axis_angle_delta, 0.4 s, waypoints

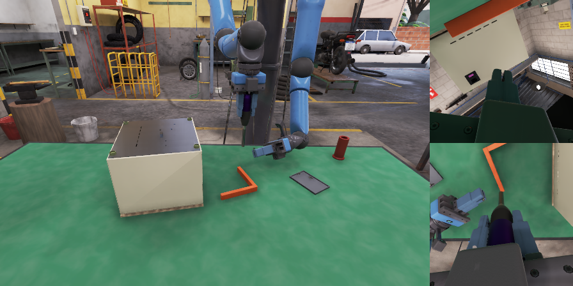R 535 139 254, 0 0 -100, 61 -79 0, 31. L 493 180 90, 85 -53 1, 43 71 56, 3. Base. Camera 1181 369 492, -78 -42 -46, -47 88 1

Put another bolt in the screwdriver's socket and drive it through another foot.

right position: 0.0 0.0 0.1; rotation: -0.27 0.16 -0.95 0.9; gripper: 2.1
left position: 1.9 -3.7 0.4; rotation: -0.85 0.43 0.31 32.2; gripper: 0.5
base: 0.0 0.0 0.0
